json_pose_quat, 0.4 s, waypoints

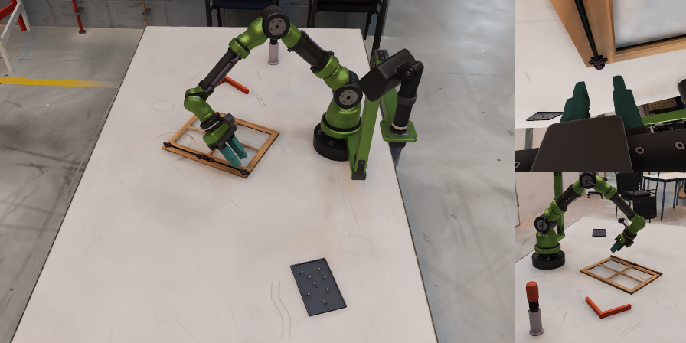R 319 150 62, -57 26 -78, -43 -90 1, 30. Camera 219 1229 1043, 3 -72 -69, -100 -4 -1
{"arm": {"position": [0.319, 0.150, 0.062], "rotation": [0.068, -0.920, 0.210, 0.325], "gripper": 0.030}}

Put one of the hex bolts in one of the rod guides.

{"arm": {"position": [0.293, 0.197, 0.084], "rotation": [0.034, -0.943, 0.133, 0.302], "gripper": 0.019}}
